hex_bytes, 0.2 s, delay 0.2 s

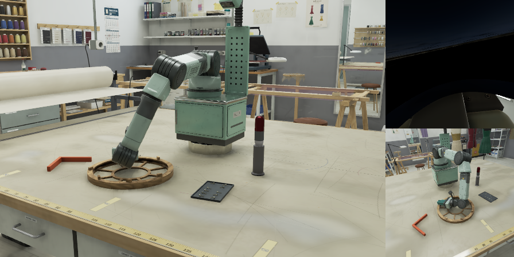R -270 423 1476, -17 23 96, -98 -2 -17, 11. Camera 465, 0 22 98, 100 0 0

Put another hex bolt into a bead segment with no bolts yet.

7A471165F72A95A7B3D6B
